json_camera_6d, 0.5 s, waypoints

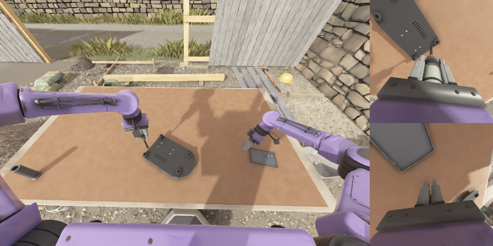R 355 143 742, -38 76 53, -41 37 -83, 9. L -206 57 604, -1 62 78, -98 15 -14, 34. Base. Camera 720, 0 -64 -77
{"right": {"position": [0.355, 0.143, 0.742], "rotation": [0.828, 0.535, -0.168, -0.410, 0.373, -0.832], "gripper": 0.009}, "left": {"position": [-0.206, 0.057, 0.604], "rotation": [0.200, 0.767, -0.610, -0.980, 0.148, -0.135], "gripper": 0.034}, "base": [0.000, 0.000, 0.000]}

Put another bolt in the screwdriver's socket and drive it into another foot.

{"right": {"position": [0.455, 0.163, 0.733], "rotation": [0.860, -0.158, 0.486, 0.472, 0.609, -0.638], "gripper": 0.009}, "left": {"position": [-0.230, 0.075, 0.610], "rotation": [0.328, 0.721, -0.610, -0.945, 0.252, -0.211], "gripper": 0.010}, "base": [0.000, 0.000, 0.000]}
